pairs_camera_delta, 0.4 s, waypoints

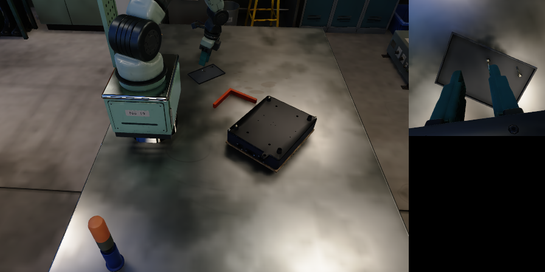R -2 -339 1413, -24 67 71, 38 -60 70, 32. Camera 831, -1 -71 -71

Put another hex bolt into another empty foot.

position x=-14 y=+10 z=+40 rotation rx=+2.8 ry=+5.6 rz=+1.4
